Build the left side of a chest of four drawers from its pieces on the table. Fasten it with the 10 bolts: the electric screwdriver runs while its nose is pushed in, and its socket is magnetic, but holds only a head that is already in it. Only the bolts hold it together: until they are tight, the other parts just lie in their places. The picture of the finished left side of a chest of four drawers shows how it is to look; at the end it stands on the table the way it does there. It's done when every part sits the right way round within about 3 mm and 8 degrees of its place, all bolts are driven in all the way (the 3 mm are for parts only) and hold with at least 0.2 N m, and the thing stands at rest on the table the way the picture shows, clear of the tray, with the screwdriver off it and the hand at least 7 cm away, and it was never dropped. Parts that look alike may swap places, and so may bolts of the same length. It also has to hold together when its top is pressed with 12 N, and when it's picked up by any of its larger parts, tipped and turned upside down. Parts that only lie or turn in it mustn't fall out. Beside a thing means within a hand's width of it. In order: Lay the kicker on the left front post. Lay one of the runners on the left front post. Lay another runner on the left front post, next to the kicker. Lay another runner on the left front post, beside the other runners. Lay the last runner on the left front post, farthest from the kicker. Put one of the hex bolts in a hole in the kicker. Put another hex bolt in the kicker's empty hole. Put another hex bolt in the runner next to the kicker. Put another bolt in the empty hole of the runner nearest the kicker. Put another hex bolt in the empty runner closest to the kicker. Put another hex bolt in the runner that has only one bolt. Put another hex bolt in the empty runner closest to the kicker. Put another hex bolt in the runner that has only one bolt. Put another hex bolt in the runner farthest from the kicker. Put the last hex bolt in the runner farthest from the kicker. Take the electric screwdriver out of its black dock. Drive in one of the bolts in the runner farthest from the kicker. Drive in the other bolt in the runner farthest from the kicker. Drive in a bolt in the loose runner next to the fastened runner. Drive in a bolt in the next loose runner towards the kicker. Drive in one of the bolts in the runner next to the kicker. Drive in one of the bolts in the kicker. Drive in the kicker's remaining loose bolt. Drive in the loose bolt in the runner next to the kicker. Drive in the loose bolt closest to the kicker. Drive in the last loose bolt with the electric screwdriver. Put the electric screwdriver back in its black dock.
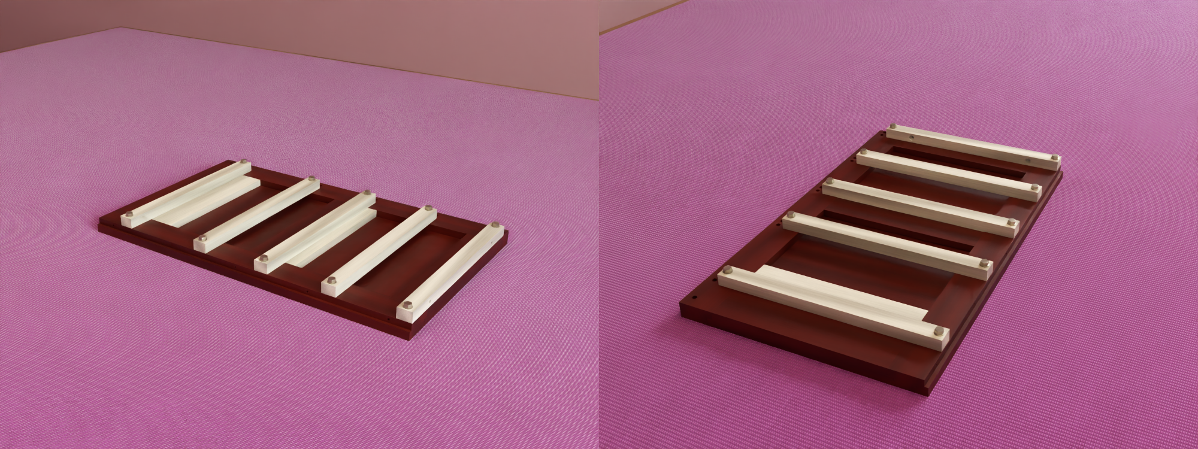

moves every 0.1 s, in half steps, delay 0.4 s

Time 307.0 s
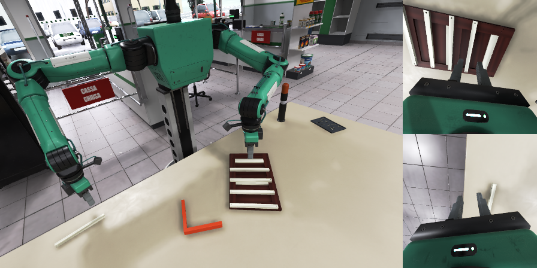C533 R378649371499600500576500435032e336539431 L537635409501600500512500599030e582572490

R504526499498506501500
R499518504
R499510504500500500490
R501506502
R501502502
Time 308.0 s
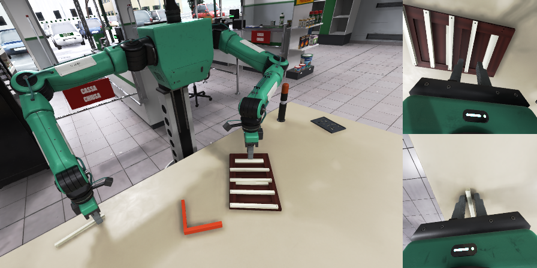C533 R386659361499600501564501423022e345545421 L538635409501600500512500599030e582572490

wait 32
R501490504
R501470504
R506448505499498498500
R518432511503492495500
R538432522505484490500
R564446537509476487500
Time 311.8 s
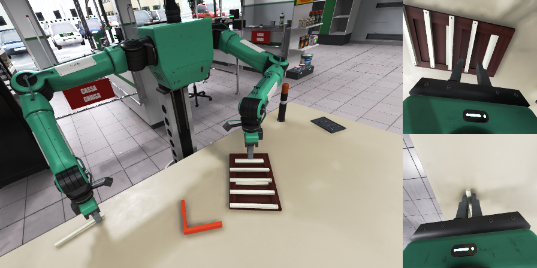C533 R386658362499600501564501423009e344544422 L537635409501600500512500599030e582572490

R582462548512472484500
R592470553511472480500
R592474553510472478500
R594474555508470479500
R594476555508470479500
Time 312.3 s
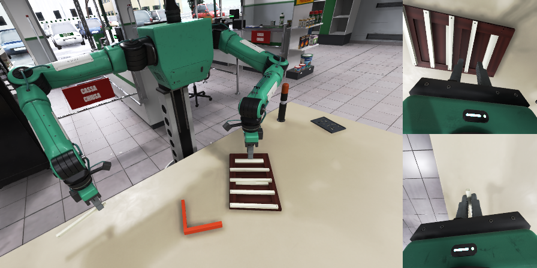C533 R396643367507600505574499433009e340541426 L537635409501600500512500599030e582572490

R592478555507472477500
R592478555506472477500
R594478555503472476500e525504473
R594480555503474476500
R594480553502474474500
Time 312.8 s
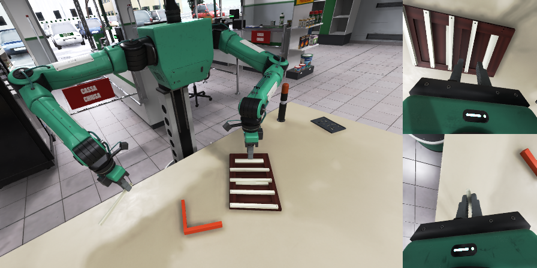C533 R418637379521596516587489452009e342542423 L537635409501600500512500599030e582572490

R594482553502474474500
R592480553501474475500e537510465
R592480553500476473500 L499492504499504503500
R594478553499476471500 L498478513494514506500
R590482556499476471500 L498466521488524510500
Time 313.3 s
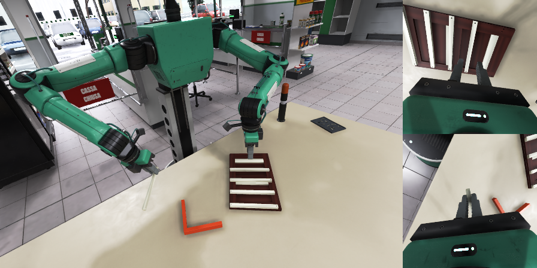C533 R446632394538588528592468477009e350545415 L537636409501600500512500599030e582571490

R592482555497478471500 L499462525487528512500
R594480553497480471500e555520466 L498460526488530514500
R594480553497480470500 L498458526487530512500
R594480553495480470500 L497458524485530513507
R592480555495480470500 L495460525485530511500
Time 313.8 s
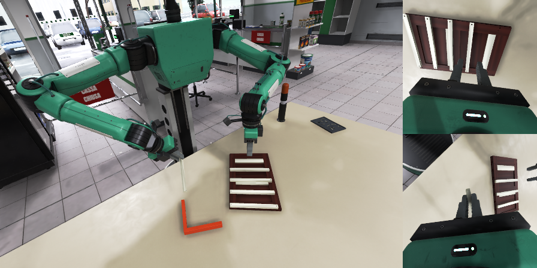C533 R471628408551577538584445498009e361550407 L537631411495600495524506597030e588571496

R592480553492482469500e563536474 L495460525485528511500
R589482552492482469500 L495458525482528510500
R584484549493484471500 L495460525482528510500
R575486546494488475500 L493458525482528510500
R562488537495490478500e550532493 L489468524480528508500
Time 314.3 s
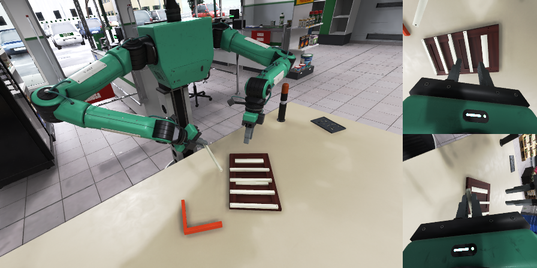C533 R497623422563563546565425515009e377557399 L536620417482597485548522585037e597569506

R549490529497492482500 L484486515479528506500
R534494521496496487500 L481508506481524508500
R516498510 L480528498487516506500
L481536493492508502500
L482534491
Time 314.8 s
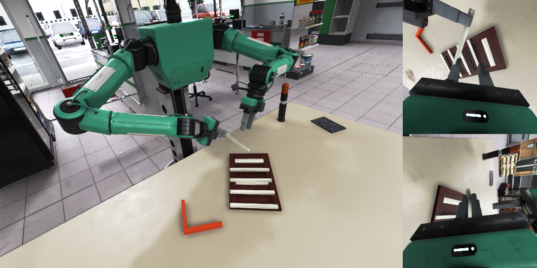C533 R517619433570550551542413527009e391567396 L534611423468592475566540564037e603570515

R499498503 L487524493500502500500
L493512498
hold
hold
L501498504
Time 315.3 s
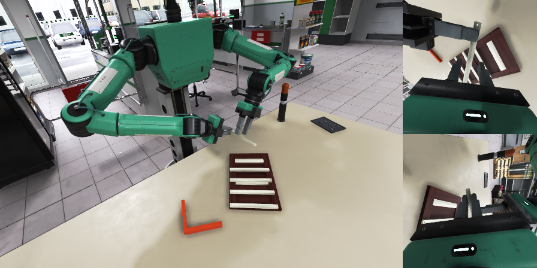C533 R521619434571548551539412528009e392568396 L529618422463588471571547553037e600576515

hold
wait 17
L499498503500500500486
L498498501498500501500
L498496501499500503466
hold
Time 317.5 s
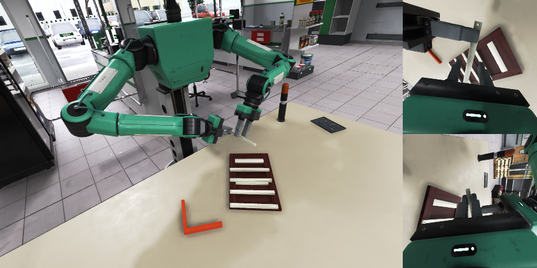C533 R521619434571548551539412528009e392568396 L529619421463588472571547552037e600576515

L501498502498500501500
hold
L501498502500500500500
hold
hold
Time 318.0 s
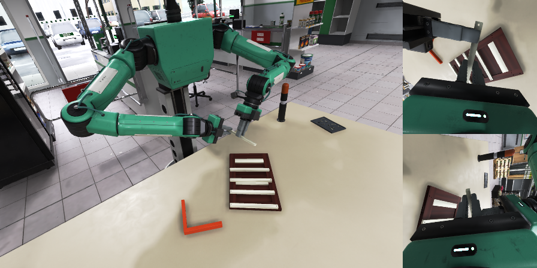C533 R521619434571548551539412528009e392568396 L529619421462588471571548552011e600577515

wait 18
R499498503500500500524
hold
hold
hold
R493494498 L507502508
R477484486497500503500 L520512517
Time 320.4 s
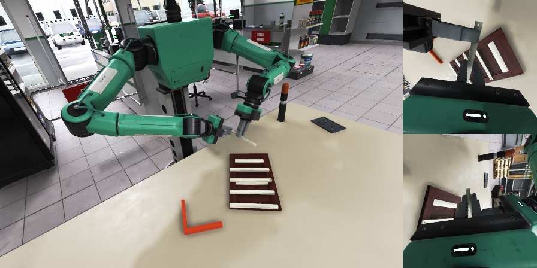C533 R521619434571548551539412528030e392568396 L529619421462588471571548552011e600577515

R458474473494500508500 L526522523502498499500
R439472458490500514500 L524528522508490498500
R425478448487500519500e447442504 L518530517513482496500
R418488439484500522500 L515530514519476494500e497498490
R415494436484498522500 L512530513520472492500
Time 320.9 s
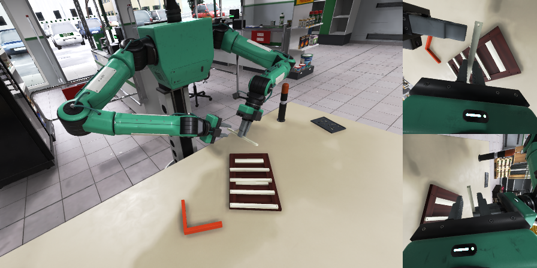C533 R517617432570550551540413529033e390566396 L531621423462588471571548552011e601577517

R413498437484498522500 L512528511520472490500
R411502435482500524500 L510530514520470490500
R411504435482500524500 L512528511520470490500
R413504435484500524500 L509530510518470490500
R415504436484500522500 L509530510515470489500
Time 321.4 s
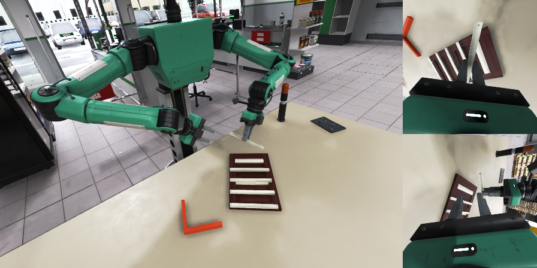C533 R496613417560567543554426540033e375552399 L536630427472593478560535571011e601578518

R418504439484500522500 L509532510515468487500
R428502449485500519500 L506532506515468487500
R438500456488500516500 L506532505515468487500
R451500465490500514500 L502532506515470487500
R468502478493500511500 L501534504511474488500
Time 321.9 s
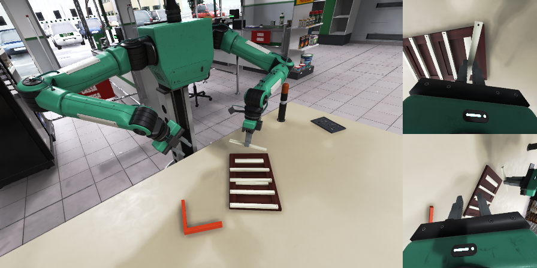C533 R470615398543585530569447550033e360545407 L539639429488599489537515592011e597580513

R485500492 L501540502506480492500
L501540504503488495500
L501534504501496497500
L501524502
hold
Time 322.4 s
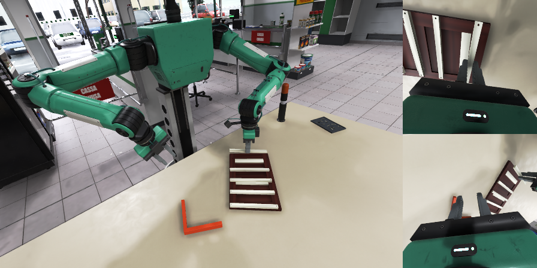C533 R459615389534591524574459553033e356544410 L540649429500600498513502599011e591583508

L501500502
L501498502
hold
hold
hold
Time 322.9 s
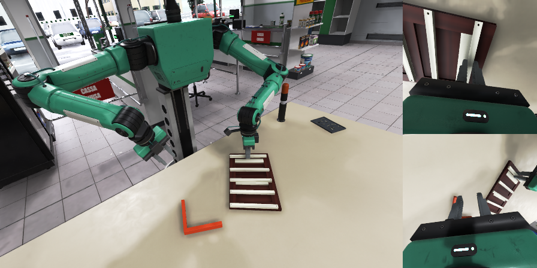C533 R459615389534591524574459553033e356544410 L540655429501600499511501599011e590586507

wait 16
L501500502
L499502504501502502500
L499504504
L501502502500500500500
L501502502
R501498502
L501502502
L501502502
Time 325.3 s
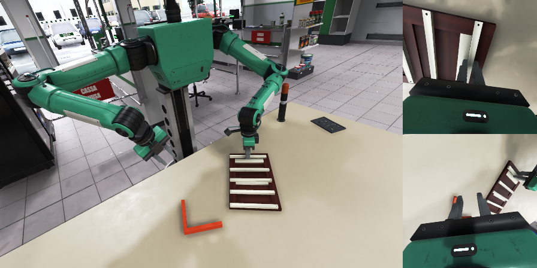C533 R459615389534591524574459553033e356544410 L540656430500600500512500599011e589586508

L499502504
L499502504
L501502502
L501504502
L501498502
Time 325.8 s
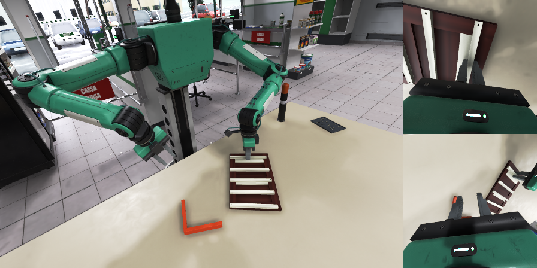C533 R459615389534591524574459553033e356544410 L540657430500600500512500599011e589586507

hold
hold
hold
hold
hold
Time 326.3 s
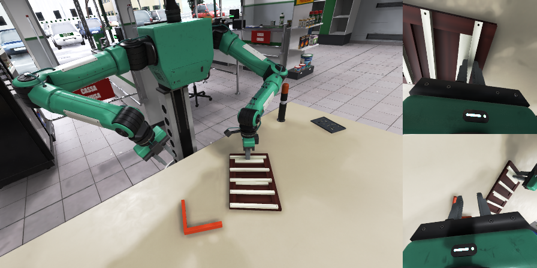C533 R459615389534591524574459553033e356544410 L540657430500600500512500599011e589587508

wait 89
L501498502500500500515
hold
hold
hold
hold
L499484504
L499466504
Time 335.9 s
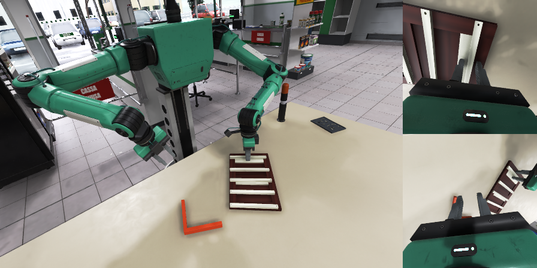C533 R459615389534591524574459553033e356544410 L540657430500600500512500599026e589587507

L501448504
L501438504
L501438502
L499442503
L499452503
L501462502
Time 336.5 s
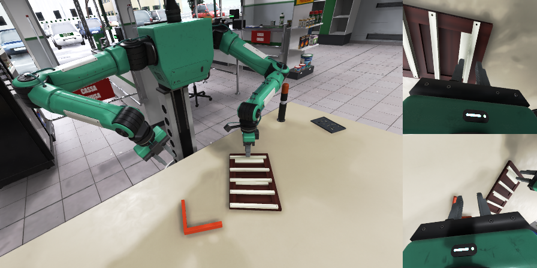C533 R459615389534591524574459553033e356544410 L540647430500600499512500599026e592583507

L501476502
L501490502
hold
hold
hold
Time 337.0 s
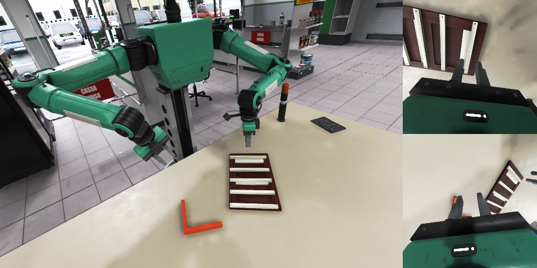C533 R459615389534591524574459553033e356544410 L540636430501600500512500599026e593579506

hold
B500502497
B498506488
B496512475
B494519462
B493525450
B492530440
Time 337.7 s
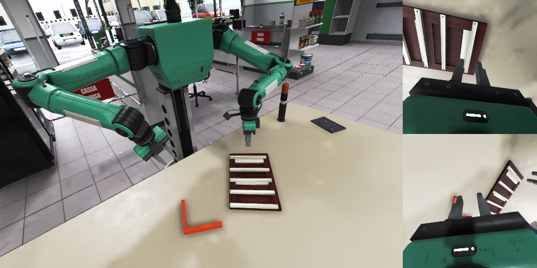C533 R458615390534591524574459553033e355544412 L539636429500600500512500599026e594578505

B492534433
B491537427
B491538425
B491538425
B491537427
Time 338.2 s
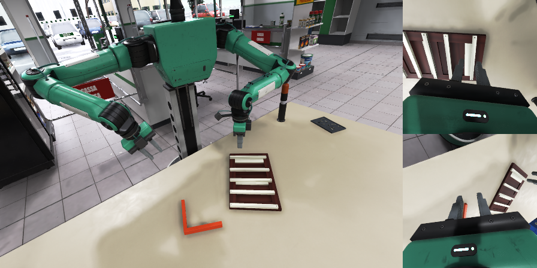C533 R441615402537591517582459539033e342544446 L527636427500600500529500596026e594578491

B491535431
B492531439
B493526448
B494520459
B496514472
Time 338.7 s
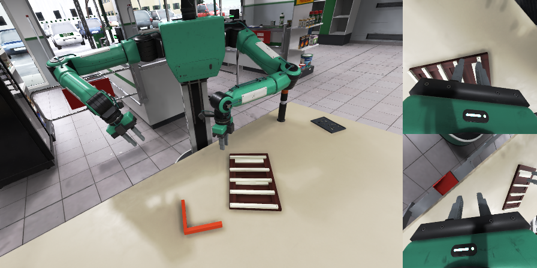C533 R420615424540591508589459517033e336544486 L510636427500600500552500585026e591578474

B498507486
hold
hold
hold
hold
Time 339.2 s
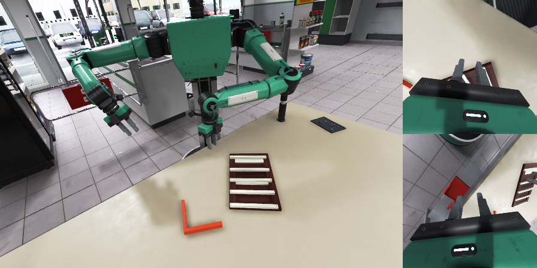C533 R409615444541591500591459501033e337544520 L498636430500600499567500574026e586578461

hold
hold
hold
hold
hold
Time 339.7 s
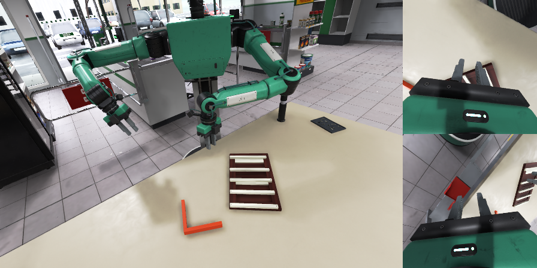C533 R409615444541591500591459501033e337544520 L498636430500600499567500574026e586578461

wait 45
L505498503
L522500510499496503500
L545500517497490503484
L570502524497484505500
L589502531496480508500
L599502534496478508500
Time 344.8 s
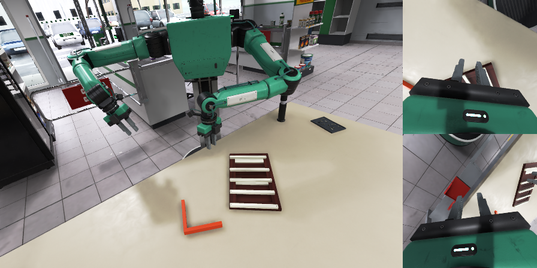C533 R409615444541591500591459501033e337544520 L498636430500600500567500574026e587578461

L602502538496478508500
L604504537496478508500
L605504537499476509500
L606502538499476509500
L606502538497478509500
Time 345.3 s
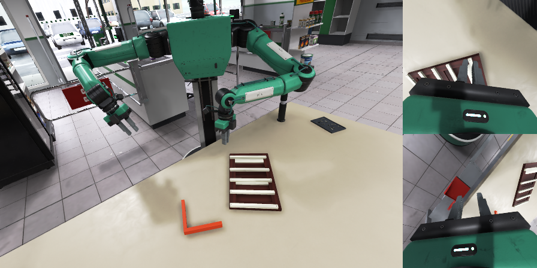C533 R409615444541591500591459501033e337544520 L520636437495600495553507585010e613579475

L606504538497478509500
L604504537499478509500e576454596
L604504537499478511500
L602504538499476511500
L602504538499476511500
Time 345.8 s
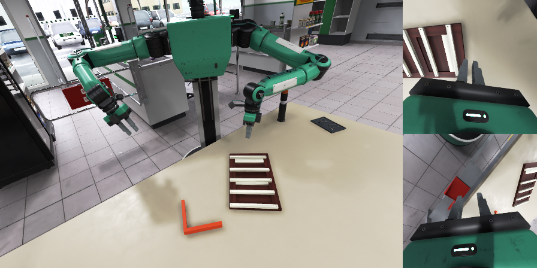C533 R409615444541591500591459501033e337544520 L546637446488599491535513593010e634575495

L604502537501478510500
L605502537501478510500
L604504537499478511500
L604506537499478511500
L602506538501478510500
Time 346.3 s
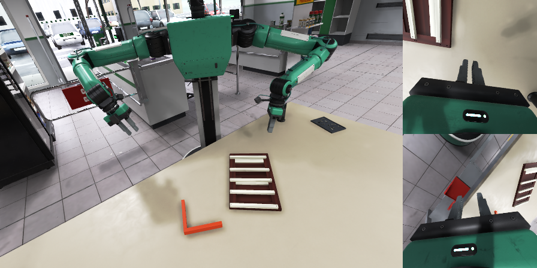C533 R409615444541591500591459501033e337544520 L574639455481597486513516598010e652561522

L602504538502478512500
L602504538502478512500
L602504538502478512500
L604506539502478512500
L604506537502478512500e496472535
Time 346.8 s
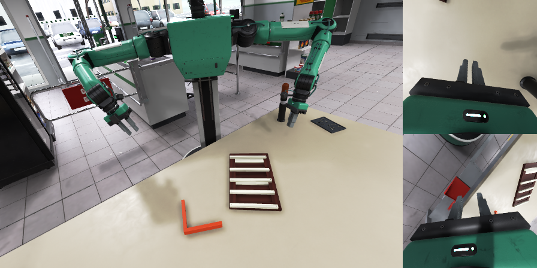C533 R409615444541591500591459501033e337544520 L605640466474595482489516598010e658540547

L604506537502478512500
L604506537502480512500
L602508538504480513500
L599510536504480513500
L592514534504480513500
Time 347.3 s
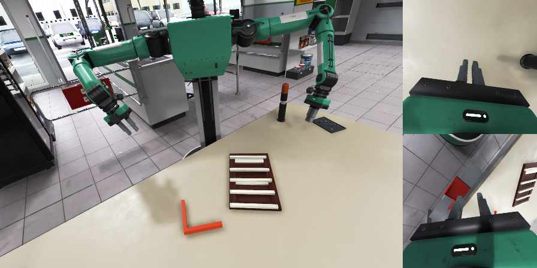C533 R409615444541591500591459501033e337544520 L630642474468592478469512594010e658530556

L566528524504482511500
L537542512502486508500
L514546506501492504500
L503536503501496502500
L499520503
